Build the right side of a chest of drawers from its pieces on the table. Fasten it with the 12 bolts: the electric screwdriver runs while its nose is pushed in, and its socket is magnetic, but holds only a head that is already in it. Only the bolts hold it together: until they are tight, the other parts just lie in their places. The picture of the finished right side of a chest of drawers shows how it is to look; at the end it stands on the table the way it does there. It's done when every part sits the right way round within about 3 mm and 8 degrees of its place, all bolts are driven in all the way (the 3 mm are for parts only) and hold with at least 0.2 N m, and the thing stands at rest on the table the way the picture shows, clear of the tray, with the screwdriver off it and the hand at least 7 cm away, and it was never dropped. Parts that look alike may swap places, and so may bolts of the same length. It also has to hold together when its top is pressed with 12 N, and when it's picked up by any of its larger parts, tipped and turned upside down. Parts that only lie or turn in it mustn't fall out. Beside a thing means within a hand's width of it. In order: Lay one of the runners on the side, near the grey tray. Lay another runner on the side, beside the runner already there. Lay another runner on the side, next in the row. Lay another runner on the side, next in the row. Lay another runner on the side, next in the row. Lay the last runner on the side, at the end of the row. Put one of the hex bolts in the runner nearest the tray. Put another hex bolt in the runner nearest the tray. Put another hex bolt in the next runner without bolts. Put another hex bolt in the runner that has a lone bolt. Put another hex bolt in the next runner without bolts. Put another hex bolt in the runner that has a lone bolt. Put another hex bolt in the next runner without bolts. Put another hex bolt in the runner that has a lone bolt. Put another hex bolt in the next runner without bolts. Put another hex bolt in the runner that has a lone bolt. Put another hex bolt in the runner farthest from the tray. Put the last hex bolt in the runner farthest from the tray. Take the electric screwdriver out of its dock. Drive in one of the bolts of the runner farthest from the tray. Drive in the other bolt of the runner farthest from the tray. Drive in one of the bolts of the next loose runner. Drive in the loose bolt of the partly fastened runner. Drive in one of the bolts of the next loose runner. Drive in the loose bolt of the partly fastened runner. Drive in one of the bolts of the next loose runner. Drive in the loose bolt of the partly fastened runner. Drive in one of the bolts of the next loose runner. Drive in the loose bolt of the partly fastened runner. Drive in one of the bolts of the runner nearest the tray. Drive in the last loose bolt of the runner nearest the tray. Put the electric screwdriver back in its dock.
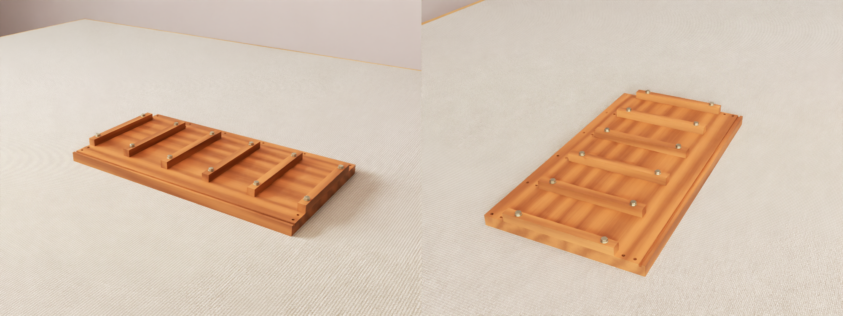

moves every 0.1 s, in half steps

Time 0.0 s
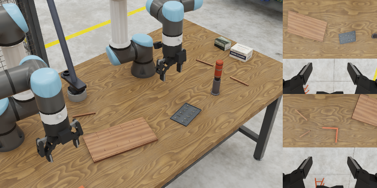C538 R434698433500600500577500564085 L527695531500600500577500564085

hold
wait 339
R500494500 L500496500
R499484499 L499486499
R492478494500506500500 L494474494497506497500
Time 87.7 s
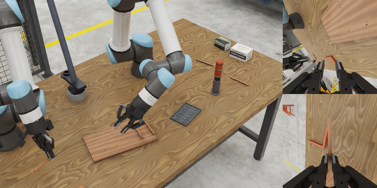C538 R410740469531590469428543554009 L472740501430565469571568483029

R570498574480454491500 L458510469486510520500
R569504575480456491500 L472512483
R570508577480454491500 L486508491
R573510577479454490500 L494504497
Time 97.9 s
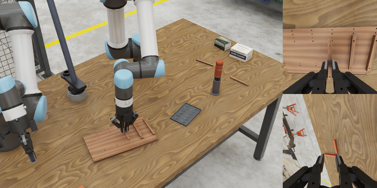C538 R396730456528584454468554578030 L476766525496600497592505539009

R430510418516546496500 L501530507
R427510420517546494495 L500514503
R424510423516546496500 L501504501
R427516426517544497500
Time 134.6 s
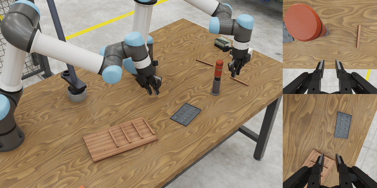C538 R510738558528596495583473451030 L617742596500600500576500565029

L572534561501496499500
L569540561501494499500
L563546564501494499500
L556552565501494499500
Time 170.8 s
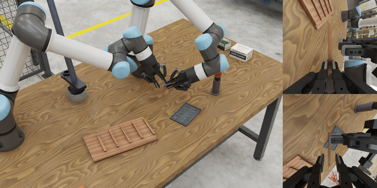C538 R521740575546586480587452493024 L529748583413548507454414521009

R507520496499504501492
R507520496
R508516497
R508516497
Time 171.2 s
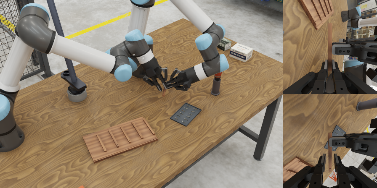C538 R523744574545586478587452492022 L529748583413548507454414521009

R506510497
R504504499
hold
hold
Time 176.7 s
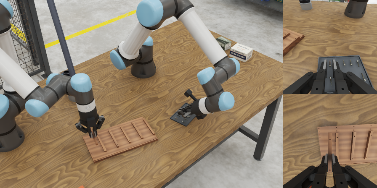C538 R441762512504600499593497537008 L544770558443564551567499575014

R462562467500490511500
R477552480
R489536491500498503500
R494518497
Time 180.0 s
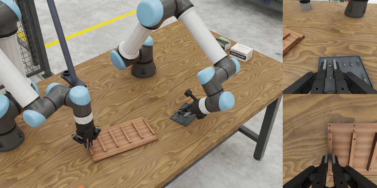C538 R436772509500600500591500540008 L544770558443564551566500575014

R500504500
R500504500
R500504500
R500506500
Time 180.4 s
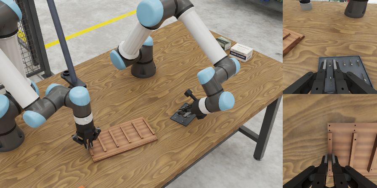C538 R436773509500600499591500540008 L544770558443564551566500575014

R500506500
hold
R500504500
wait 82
R500504500500500500514
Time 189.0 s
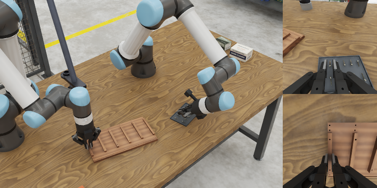C538 R436773509500600499591500541008 L544770558443564551566500575014

R500504500500500500512
hold
hold
R500492500
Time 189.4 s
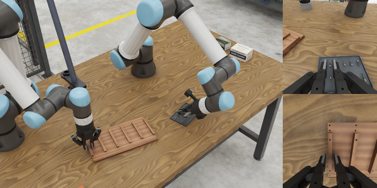C538 R436774509500600499591500541020 L544770558443564551566500575014

R500482500
R500464497
R497446494
R492432483
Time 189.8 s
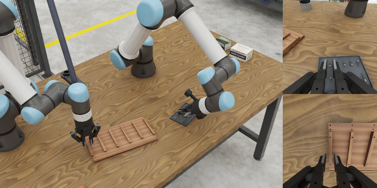C538 R436766508501600499591500541020 L544770558443564551566500575014

R482422467
R473420453501500501504
R468420442
R465430436
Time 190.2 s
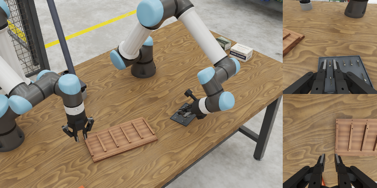C538 R430749499501600500591499541024 L544770558443564551566500575014

R466436432
R466442429
R464444423
R465444422499500501504
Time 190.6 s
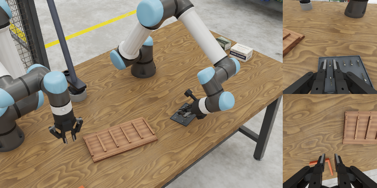C538 R423736484501600500591499541024 L544770558443564551566500575014

R465442422
R464442423
R464444423
R462444422
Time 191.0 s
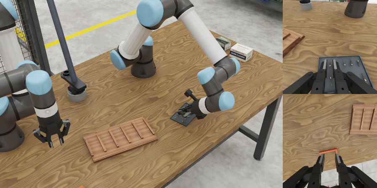C538 R415723467501600499591499541028 L544770558443564551566500575014

R464442421
R465446428500500503505
R469456438
R476466453
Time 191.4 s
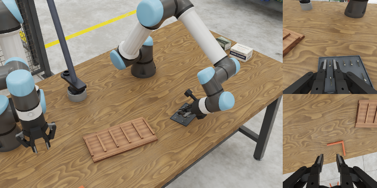C538 R408712451501600500591499541033 L544770558443564551566500575014

R486476469499500501497
R493486482
hold
hold
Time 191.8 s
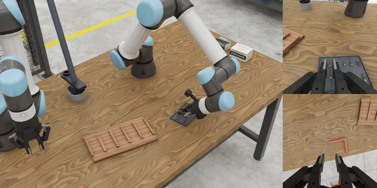C538 R406708447500600499591500541030 L544770558443564551566500575014

hold
R500500500
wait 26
L500500500500500500503
L499506501500500500503
L496514504500498500495
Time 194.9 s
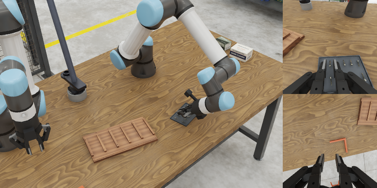C538 R406708447500600499591500541030 L544770558443564551566500575017

L494520506
L494522506500496500500
L497518503
L499512501
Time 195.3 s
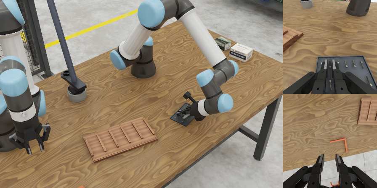C538 R406708447500600499591500541030 L543774559441564550565500576010

L500510500
L500508500
L500506500
L500504500
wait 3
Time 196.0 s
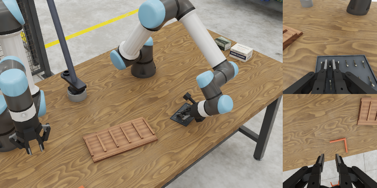C538 R406708447500600499591500541030 L543775559441564550565500576010

hold
hold
hold
hold
hold
hold
hold
hold
hold
hold
hold
hold
hold
L500504500499500499495
L500504500499500499495
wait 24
L500500500
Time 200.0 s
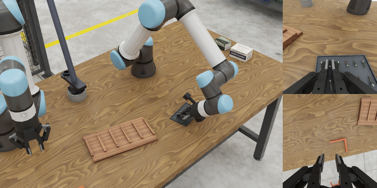C538 R406708447500600499591500541030 L543775559441564550565500576006

L500490500
L497472500500498494500
L492456494499494487500
L483450489497486477500
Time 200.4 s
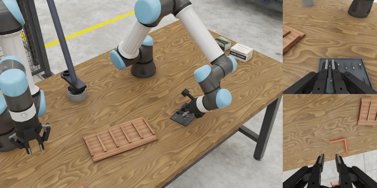C538 R406708447500600499591500541030 L542769559444568547562496578006

L473458479496478465500
L462466470493472456500
L456476464492470452500
R500500500 L456484462492470452500
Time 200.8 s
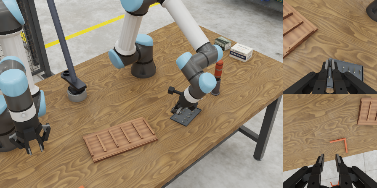C538 R406708447500600499591500541030 L534762552462586534541483590006

L455488460493470450500
L455488460493470450500
L454488462490470450500
L452490460490470450500
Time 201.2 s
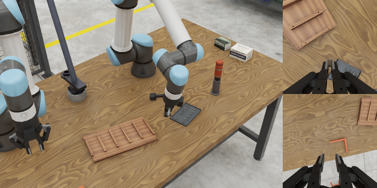C538 R406708447500600499591500541030 L524760543490597523511478597006

L452496460492470452500
L452500463492470452500
L452502463492470452500
L454504464493472450500
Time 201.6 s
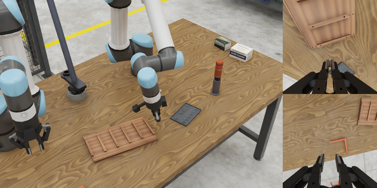C538 R406708447500600499591500541030 L513759535520596519482485597006

L459510467493472450500
L465518473493472453500
L473528479495476460500
L483534486496482470500
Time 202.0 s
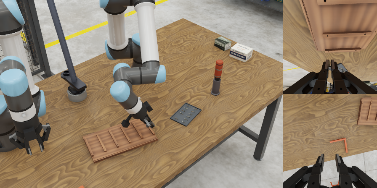C538 R406708447500600499591500541030 L507763530544587521462497592006

L492534491496492484500
L497526497499498496500
L500514500
L501504501500500500500
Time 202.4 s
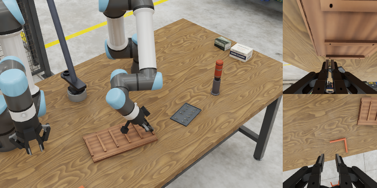C538 R405708447500600499591500541030 L506768529549584522458501591006

L500500500
hold
hold
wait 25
L500506500
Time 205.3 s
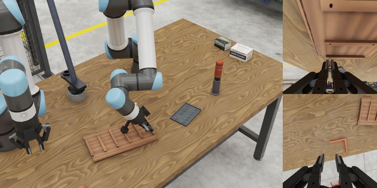C538 R406708447500600499591500541030 L506768529549584522458501591006

L499510499
L499510499
L499506499
L501504499
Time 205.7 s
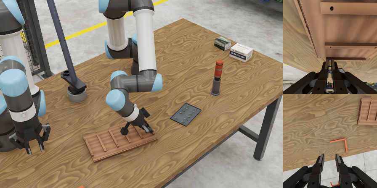C538 R406708447500600499591500541030 L506770528549584522458501591006

hold
L500502500
L500502500
L500502500
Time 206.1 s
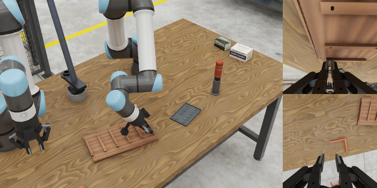C538 R406708447500600499591500541030 L506771528549584522458501591006

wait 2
L500502500
hold
L499502501
hold
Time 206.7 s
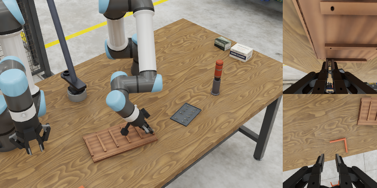C538 R406708447500600499591500541030 L506771528549584522458501591006

hold
hold
hold
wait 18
L501502499
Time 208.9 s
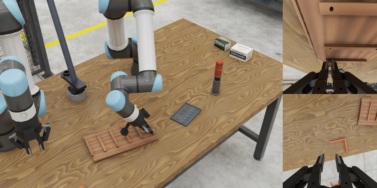C538 R406708447500600499591500541030 L506771529549584522458501591006

hold
L500500500500500500508
hold
hold
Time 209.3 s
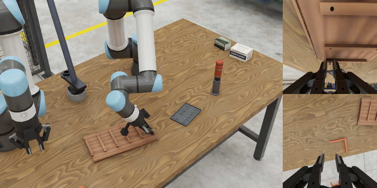C538 R406708447500600499591500541030 L506771528549584522458501591014

hold
L500496500
L501484499
L504468501500502503500
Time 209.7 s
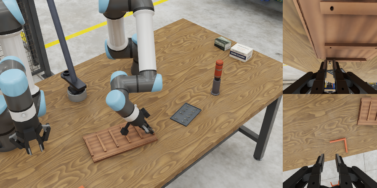C538 R406708447500600499591500541030 L506770528549584522458501591014

L510454504501506510500
L520448509504514521500
L535458519507524535500
L549470527508530545500
